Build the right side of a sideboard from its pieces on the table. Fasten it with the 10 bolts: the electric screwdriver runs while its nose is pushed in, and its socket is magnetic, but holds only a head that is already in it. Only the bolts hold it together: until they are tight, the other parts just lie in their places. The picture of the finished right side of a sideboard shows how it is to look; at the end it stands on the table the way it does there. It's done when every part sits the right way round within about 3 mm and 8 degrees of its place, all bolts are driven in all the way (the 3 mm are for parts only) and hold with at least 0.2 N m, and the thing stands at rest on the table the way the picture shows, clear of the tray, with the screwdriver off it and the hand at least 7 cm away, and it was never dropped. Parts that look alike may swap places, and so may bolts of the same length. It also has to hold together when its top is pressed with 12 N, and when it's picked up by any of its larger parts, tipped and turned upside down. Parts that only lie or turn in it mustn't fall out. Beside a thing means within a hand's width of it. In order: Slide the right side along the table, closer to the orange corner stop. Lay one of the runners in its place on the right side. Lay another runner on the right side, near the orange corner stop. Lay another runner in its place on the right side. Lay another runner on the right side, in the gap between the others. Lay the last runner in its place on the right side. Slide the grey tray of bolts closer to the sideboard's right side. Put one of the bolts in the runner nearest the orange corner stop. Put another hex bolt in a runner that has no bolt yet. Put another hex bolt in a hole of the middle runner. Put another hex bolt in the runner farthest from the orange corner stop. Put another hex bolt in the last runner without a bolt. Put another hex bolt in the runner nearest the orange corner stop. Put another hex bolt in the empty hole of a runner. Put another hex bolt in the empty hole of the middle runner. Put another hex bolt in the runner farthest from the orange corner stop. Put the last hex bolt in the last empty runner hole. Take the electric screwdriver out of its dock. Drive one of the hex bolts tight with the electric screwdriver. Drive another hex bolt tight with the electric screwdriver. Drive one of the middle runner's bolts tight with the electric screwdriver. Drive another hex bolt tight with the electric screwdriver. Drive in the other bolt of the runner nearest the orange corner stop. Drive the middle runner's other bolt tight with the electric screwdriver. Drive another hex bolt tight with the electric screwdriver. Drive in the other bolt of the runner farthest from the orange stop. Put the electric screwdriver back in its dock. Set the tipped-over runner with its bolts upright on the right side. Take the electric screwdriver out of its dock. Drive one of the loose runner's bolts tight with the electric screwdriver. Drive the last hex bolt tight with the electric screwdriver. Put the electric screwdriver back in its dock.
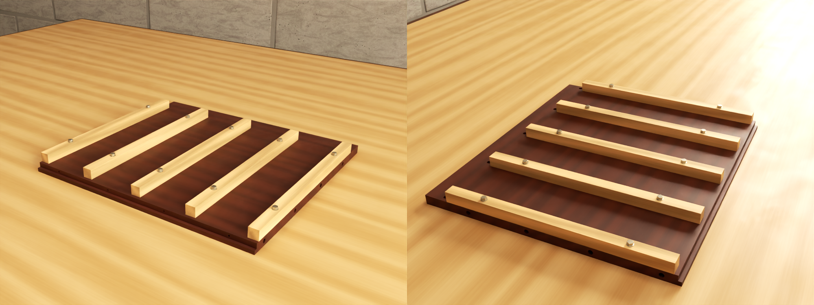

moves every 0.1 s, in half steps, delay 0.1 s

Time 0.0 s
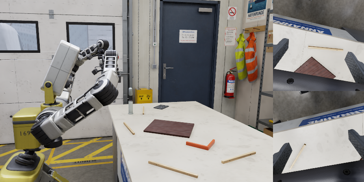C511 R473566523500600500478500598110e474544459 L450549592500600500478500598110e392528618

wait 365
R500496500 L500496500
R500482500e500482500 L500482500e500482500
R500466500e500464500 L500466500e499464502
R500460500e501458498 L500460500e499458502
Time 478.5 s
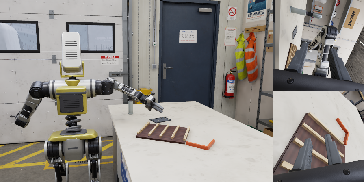C511 R550610636582541459508422438025e447568697 L362588692598500522500400500040e300625618

R512500530520516478500
R512500530522518479500
R512502530522520479500
R513504529524520480504
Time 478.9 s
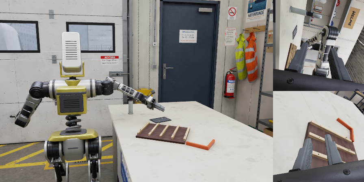C511 R552609643583533455486434426025e446567697 L362588692598500522500400500040e300625618

R513504529524520483500
R511504527523520485500
R510506529523522485500
R510506529524524486500
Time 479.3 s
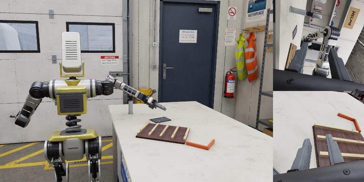C511 R555610649579531448466451420029e448564697 L362588692598500522500400500040e300625618

R510508529524524489500
R510510529523524490500
R510510529525524492500
R510512529523524493500
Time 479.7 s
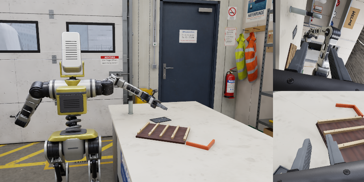C511 R557612656572534439447470421029e454561697 L362588692598500522500400500040e300625618

R510514532524524496500
R510514532525526497503e545480493
R509514530524526499500
R509516530523526500500
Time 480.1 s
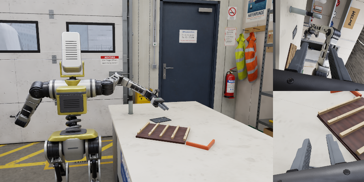C511 R560615662560544433431487429032e462558696 L362588692598500522500400500040e300624618

R509518533523526500500
R509518533523526503500
R509518533523526506500
R508520532522526508500
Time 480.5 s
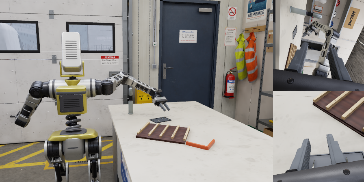C511 R561618669548554431419497441032e473557693 L362588692598500522500400500040e300624618

R507526529519522508500
R505532525515518507500
R505532517511512506500
R502532510507508503500
